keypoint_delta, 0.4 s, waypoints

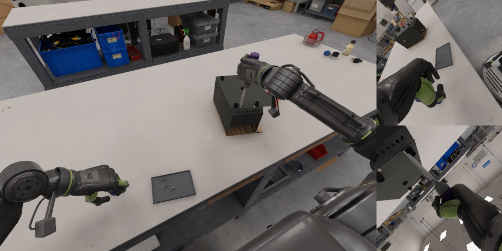R 234 305 588, 44 10 89, -87 28 40, 0, tips 35 64 103, 20 39 67, 5 37 67, -9 32 64, -23 34 64. L -218 513 205, 3 100 2, -85 4 -52, 6, tips 18 -32 106, 18 -62 108, 6 -43 74, -10 -40 66, -21 -39 60. Base. Head -26 46. Camera 606, 0 72 69, 100 0 0

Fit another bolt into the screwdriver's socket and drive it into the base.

R500501504500502500500502500t500501499i501507491m499508490r499511487l500507481 L500500500496500497504500502t500500500i500501499m500500500r500500499l500500500 B500500500 E501500
